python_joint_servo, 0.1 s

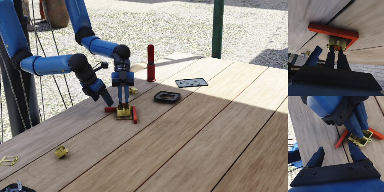R joints 0 11 92 30 -96 106, 525 -105 60, 9 49 -87, 98 -18 0, 79. L joints -20 18 77 27 -59 -39, 609 -73 63, 40 -57 -72, 80 59 -2, 15. Torso joints 662. Base. Camera 1517 -1319 740, -50 77 -39, 84 54 -2
right.servo_j([-0.001, 0.196, 1.605, 0.522, -1.678, 1.842])
right.gripper.move(0.079)
left.servo_j([-0.354, 0.313, 1.349, 0.473, -1.032, -0.686])
left.gripper.move(0.015)
torso.move(0.662)
base.move(0.000, 0.000, 0.000)

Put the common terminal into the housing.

left.servo_j([-0.354, 0.315, 1.344, 0.470, -1.036, -0.684])
left.gripper.move(0.000)
